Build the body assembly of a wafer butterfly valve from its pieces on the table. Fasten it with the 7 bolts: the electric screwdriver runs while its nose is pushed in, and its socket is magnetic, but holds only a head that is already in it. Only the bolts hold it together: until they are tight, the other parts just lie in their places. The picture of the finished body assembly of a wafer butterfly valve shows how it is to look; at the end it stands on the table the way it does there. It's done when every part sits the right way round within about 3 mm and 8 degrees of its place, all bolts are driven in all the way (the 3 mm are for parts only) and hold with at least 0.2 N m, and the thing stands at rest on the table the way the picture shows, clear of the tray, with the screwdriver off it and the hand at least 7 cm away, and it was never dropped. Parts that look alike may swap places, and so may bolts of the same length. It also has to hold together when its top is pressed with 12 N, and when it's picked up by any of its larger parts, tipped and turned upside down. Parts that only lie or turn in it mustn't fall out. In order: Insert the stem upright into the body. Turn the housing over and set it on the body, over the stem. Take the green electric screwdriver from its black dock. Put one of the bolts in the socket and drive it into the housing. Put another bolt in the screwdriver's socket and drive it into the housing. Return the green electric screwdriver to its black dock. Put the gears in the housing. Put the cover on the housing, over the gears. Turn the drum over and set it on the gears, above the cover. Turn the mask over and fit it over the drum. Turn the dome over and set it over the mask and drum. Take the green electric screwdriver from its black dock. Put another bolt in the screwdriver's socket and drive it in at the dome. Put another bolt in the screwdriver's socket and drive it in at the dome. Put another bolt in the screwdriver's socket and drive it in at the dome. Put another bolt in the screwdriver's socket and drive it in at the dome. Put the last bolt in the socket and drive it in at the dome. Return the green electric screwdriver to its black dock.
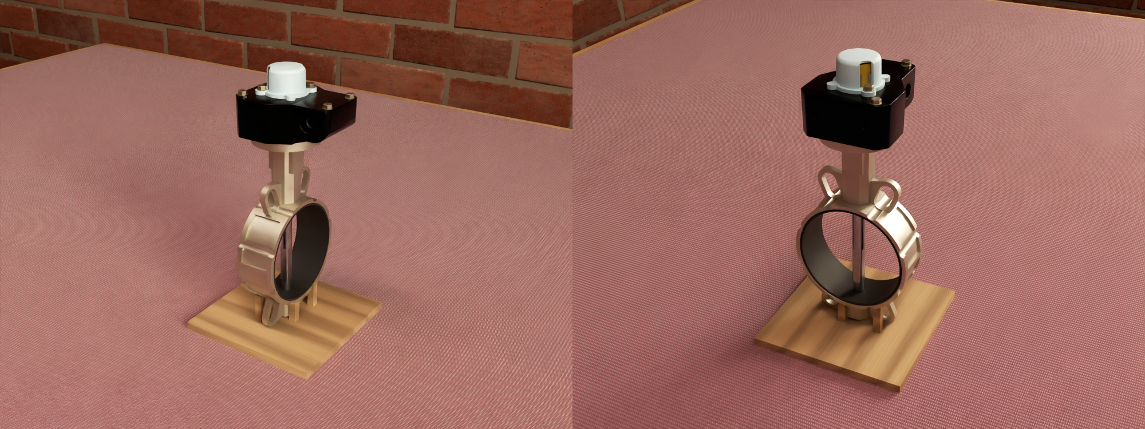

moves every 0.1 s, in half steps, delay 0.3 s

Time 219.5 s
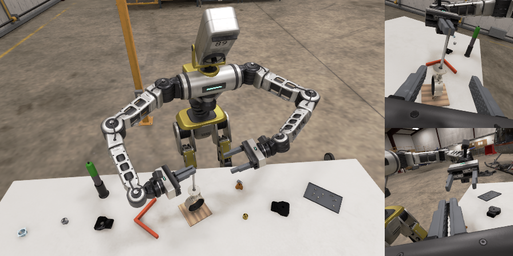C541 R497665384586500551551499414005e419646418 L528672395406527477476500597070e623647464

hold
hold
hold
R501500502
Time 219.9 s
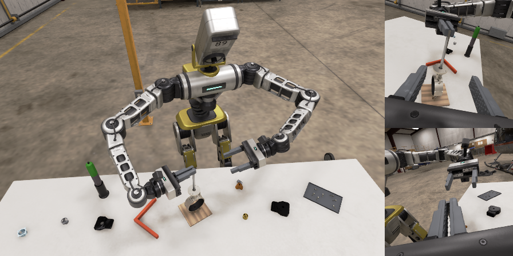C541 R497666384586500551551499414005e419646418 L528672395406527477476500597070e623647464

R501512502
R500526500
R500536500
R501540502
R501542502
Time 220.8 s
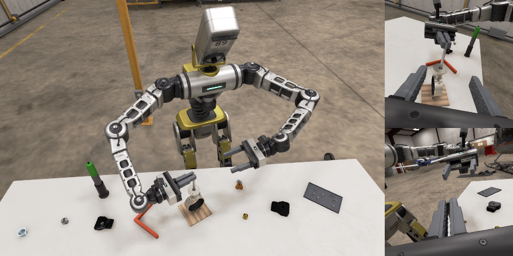C541 R497678384586499551551499414006e422651416 L528672395406527477476500597070e623648464

R500540500
R501534502
R501526502
R501518502
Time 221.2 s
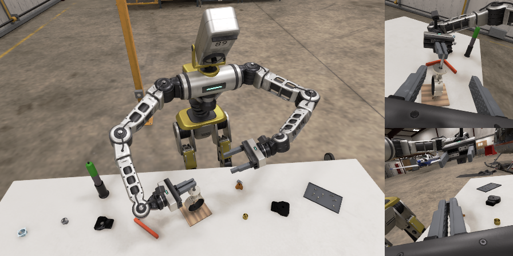C541 R497686384586499551551500414006e424654415 L528672395406527477476500597070e623648464

R501514502
R501510502
R501506502
R501506502
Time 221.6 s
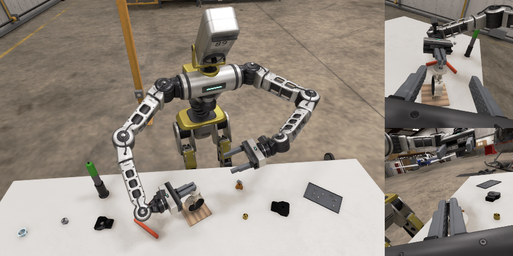C541 R497691384586499551551500414005e426657415 L528672395406527477476500597070e623648464

hold
R500506503
R500508503
R500510503
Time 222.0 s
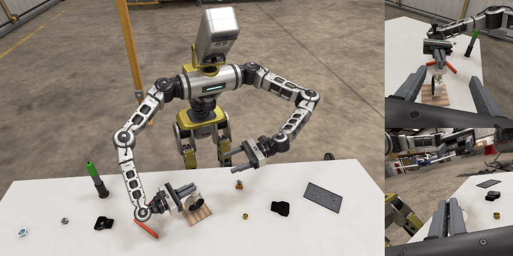C541 R497692384586499551551499414005e427658415 L528672395406527477476500597070e623648464

R501510502
R501512502
R501514502
R501516502
R501518502
R501522502500500503500
R501518502
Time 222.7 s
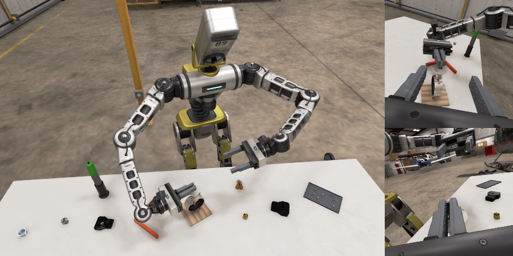C541 R497692384586498551551499414006e428658415 L528672395406527477476500597070e623648464

R503504500
hold
hold
hold
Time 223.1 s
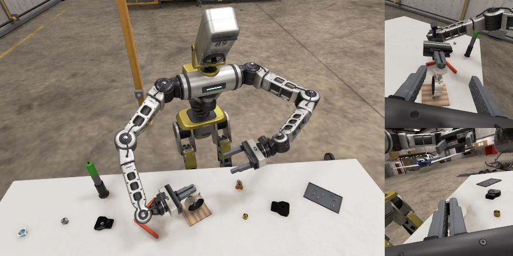C541 R497694384586498551551499414006e428660414 L528672395406527477476500597070e623648464

hold
hold
R503504500498500501514
R503504500498500501510
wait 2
R497500502
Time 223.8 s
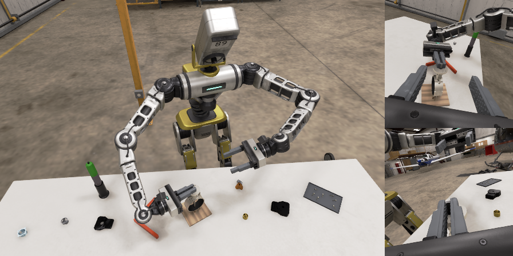C541 R497694384586499552552499414019e428660414 L528672395406527477476500597070e623648464

R490494497
R483486490
R478478487
R479476488
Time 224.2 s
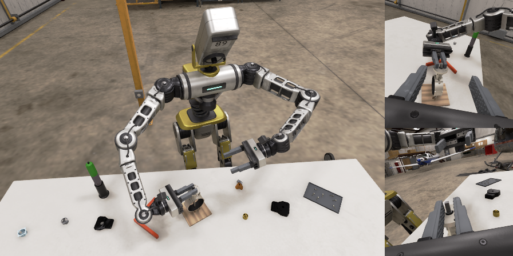C541 R497694384586499552552499414016e428659414 L528672395406527477476500597070e623648464

R482478489
R483482490
R491490494
hold
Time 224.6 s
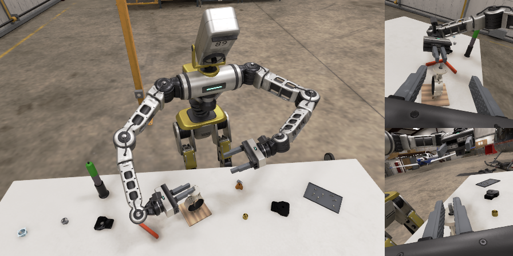C541 R493691382586499551551499414016e427658415 L528672395406527477476500597070e623648464

hold
R500500500
hold
hold
hold
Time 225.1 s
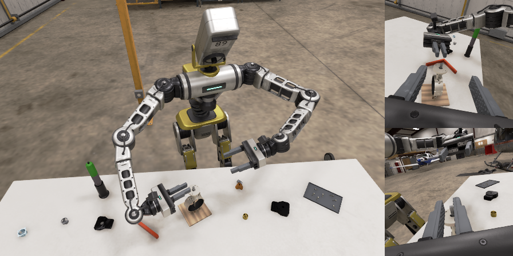C541 R491688380586499551551499414016e427657414 L528672395406527477476500597070e623648464

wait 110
R513496508498506507500
R533492521492516513500e449464523
R548488531489524518500
R557486540487528522500
R562484544486530525500
R565484544485532526500
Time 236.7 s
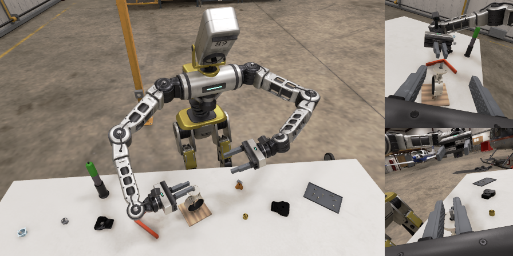C541 R494687382588505547547499412016e422653417 L528672395406527477476500597070e623647464

R560486540486530525500
R549486533488526521500
R533488521492516513500
hold
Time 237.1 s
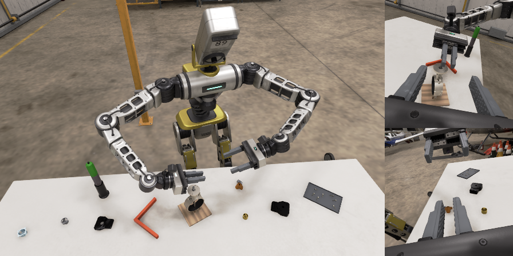C541 R508684392594525525527495404016e409645426 L528672395406526477476500597070e623647464

R501500502500502500500
hold
R501500502
hold
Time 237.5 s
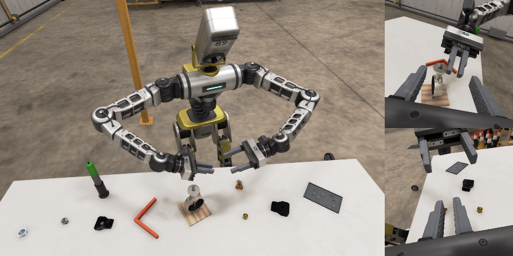C541 R515682396593536511515492402016e407642428 L528672395406526477476500597070e623647464

hold
B500500499
R494500499 L494500499 B500500490
R482500499500504500500 L480500497500504500500 B500500475
R463500500500510500500 L462500496500510500500 B500500459
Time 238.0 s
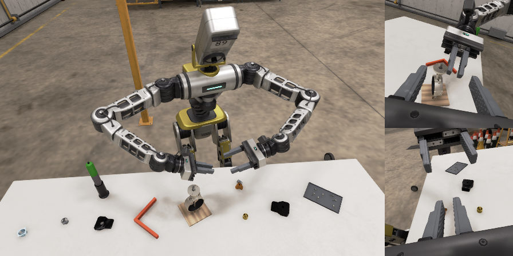C541 R515682396593535511514492401016e406642429 L528672395406527477476500597070e623647464

R451500501500512500500 L450500497500512500500 B500500446
R454500505500512500500 L453500500500512500500 B500500437
R463500507500510500500 L462500503500510500500 B500500433
R475500506500506500500 L475500503500506500500 B500500433
